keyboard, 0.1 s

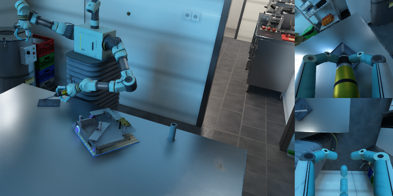R -820 677 2048, 1 100 0, -65 0 76, 36, tips 0 -26 133, 23 13 133, -22 13 133. L -508 947 1775, -87 47 17, 18 -1 98, 28, tips 0 22 132, 19 -10 132, -21 -11 133. Base. Camera 1025, 5 46 89, 99 -11 0

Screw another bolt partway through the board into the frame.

L> d2 r1 s1 i5 q3 l1 x15
